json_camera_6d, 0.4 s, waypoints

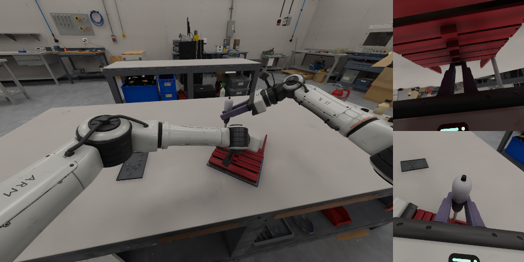R 126 -73 585, -76 29 58, 38 -53 76, 30. L 210 48 597, 39 11 91, -87 -29 41, 17. Base. Camera 443, 0 -82 -57
{"right": {"position": [0.126, -0.073, 0.585], "rotation": [-0.529, -0.796, -0.295, 0.378, -0.532, 0.758], "gripper": 0.030}, "left": {"position": [0.210, 0.048, 0.597], "rotation": [-0.313, 0.950, 0.015, -0.866, -0.291, 0.407], "gripper": 0.017}, "base": [0.000, 0.000, 0.000]}

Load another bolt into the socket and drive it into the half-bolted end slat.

{"right": {"position": [0.125, -0.069, 0.588], "rotation": [-0.528, -0.798, -0.291, 0.386, -0.530, 0.755], "gripper": 0.020}, "left": {"position": [0.212, 0.048, 0.597], "rotation": [-0.308, 0.951, 0.014, -0.865, -0.286, 0.412], "gripper": 0.000}, "base": [0.000, 0.000, 0.000]}
